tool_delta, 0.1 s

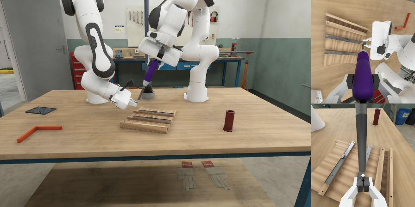R -111 316 894, 88 48 4, 4 0 -100, 2. L -9 119 900, -42 91 -1, -91 -42 -4, 34. Camera 1186, 0 33 94, 100 0 0

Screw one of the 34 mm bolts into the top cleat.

R508499499500500500501 L500500499500500500466
